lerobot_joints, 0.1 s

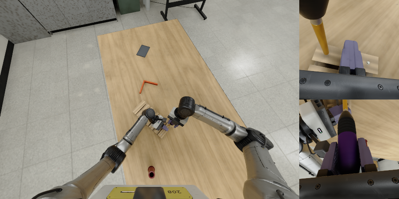R joints 31 41 -59 122 68 -96 102, 321 -141 972, -29 19 -94, -55 -83 0, 31. L joints 10 -5 -35 68 67 -87 80, 300 -117 823, -53 -73 -43, -81 59 0, 0. Torso joints 491. Base. Head 0 69. Camera 217 0 1615, 37 0 -93, 0 -100 0
{"right_j1.pos": 31.4, "right_j2.pos": 40.6, "right_j3.pos": -58.5, "right_j4.pos": 121.7, "right_j5.pos": 68.4, "right_j6.pos": -96.3, "right_j7.pos": 101.6, "right_grip.pos": 33, "left_j1.pos": 10.4, "left_j2.pos": -4.5, "left_j3.pos": -35.0, "left_j4.pos": 68.3, "left_j5.pos": 66.8, "left_j6.pos": -86.9, "left_j7.pos": 79.7, "left_grip.pos": 0, "t1.pos": 491.0, "forward.pos": 0.0, "left.pos": 0.0, "turn_left.pos": 0.0, "pan.pos": 0.0, "tilt.pos": 68.5}

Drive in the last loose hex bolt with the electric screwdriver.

{"right_j1.pos": 31.2, "right_j2.pos": 40.5, "right_j3.pos": -58.6, "right_j4.pos": 121.4, "right_j5.pos": 68.1, "right_j6.pos": -95.7, "right_j7.pos": 101.2, "right_grip.pos": 0, "left_j1.pos": 10.3, "left_j2.pos": -4.4, "left_j3.pos": -35.0, "left_j4.pos": 68.4, "left_j5.pos": 66.6, "left_j6.pos": -86.8, "left_j7.pos": 79.7, "left_grip.pos": 0, "t1.pos": 490.6, "forward.pos": -0.1, "left.pos": -0.1, "turn_left.pos": 0.0, "pan.pos": 0.0, "tilt.pos": 68.5}
